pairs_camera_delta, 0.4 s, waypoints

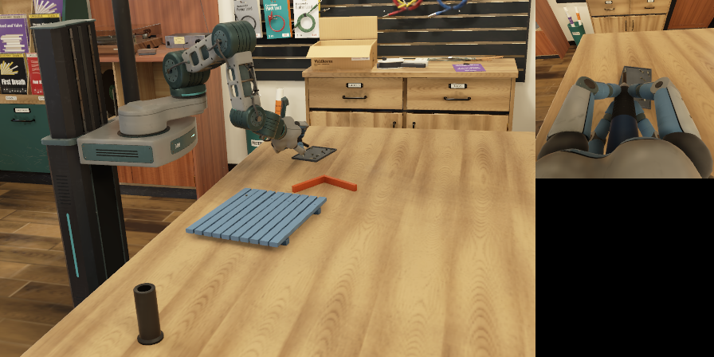R 90 -127 2090, 36 11 93, 57 76 -32, 24, tips 0 -22 155, 21 0 155, 0 22 156, -22 0 155. Base. Camera 1400, -5 -94 -32

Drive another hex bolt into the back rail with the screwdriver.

position x=-2 y=+8 z=-2 rotation rx=+1.6 ry=+0.2 rz=-1.4 grip=-15 thumb thumb_x=-1 thumb_y=+21 thumb_z=-11 index index_x=-29 index_y=-4 index_z=-18 middle middle_x=-6 middle_y=-30 middle_z=-18 ring ring_x=+34 ring_y=-4 ring_z=-23 | base forward=+0 left=+0 turn_left=+0.0
